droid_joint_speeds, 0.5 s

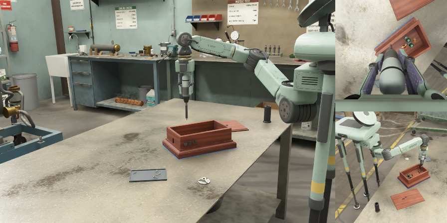R joints 46 115 -77 81 -66 107 113, 751 -6 1034, -1 -1 -100, -95 -32 2, 35. Torso joints 589. Base. Camera -55 1309 1359, 55 -79 -27, -82 -57 -3

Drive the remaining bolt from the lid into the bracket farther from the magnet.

[-0.14, -0.07, 0.00, 0.33, 0.00, -0.13, -0.05, 1.00, 0.000, 0.000, 0.000, 0.000]
